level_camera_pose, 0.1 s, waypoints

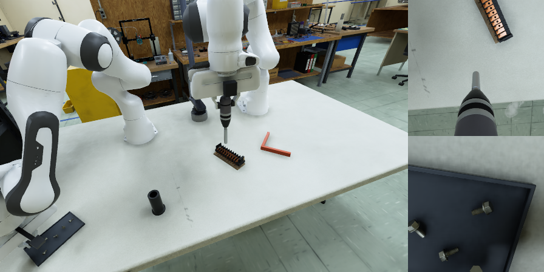R -579 570 284, -2 100 1, -38 0 -93, 3. L 47 263 526, 0 100 0, 97 0 22, 35. Camera 1360, -4 59 81, 100 7 0
R355643321498600501462500407003 L512566382500600500597500522035

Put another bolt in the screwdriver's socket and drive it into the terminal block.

R364634324506600503466505406000 L512565382500600500598500521000
